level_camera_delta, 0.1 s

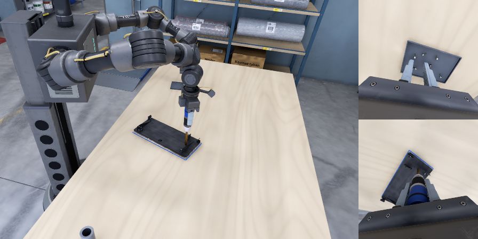R 76 645 890, 0 100 0, 26 0 -97, 35. L 100 785 1482, 0 100 0, -100 0 2, 25. Base. Camera 1575, 3 59 81, 100 -6 0

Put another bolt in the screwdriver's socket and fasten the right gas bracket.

R499499500500500500490 L480500509500492500500 B500500500
